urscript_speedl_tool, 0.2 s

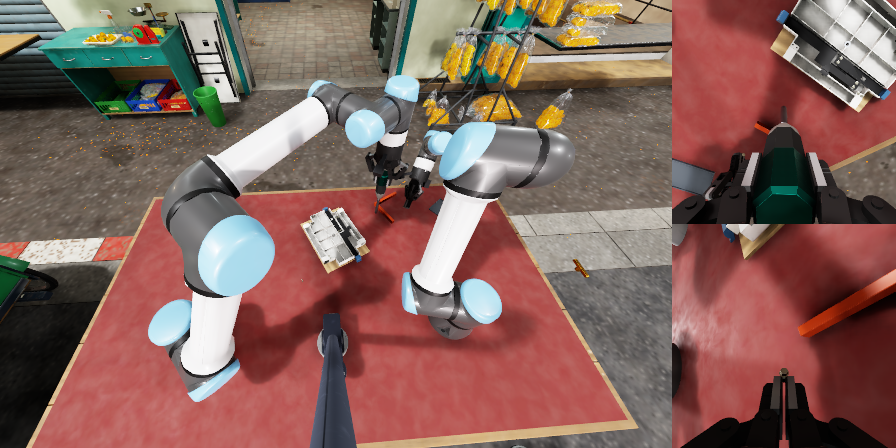R 315 758 624, -30 73 -61, -15 60 79, 2. L 156 532 542, 1 100 0, -90 2 44, 33. Camera 852, 0 83 56, 100 0 0

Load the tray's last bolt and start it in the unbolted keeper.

speedl(in_tool([0.075, -0.001, 0.032, 0.23, 0.16, -0.61]), a=5) # right
rq_move(255) # right
speedl(in_tool([0.000, 0.000, 0.000, 0.00, 0.00, 0.00]), a=5) # left
rq_move(255) # left
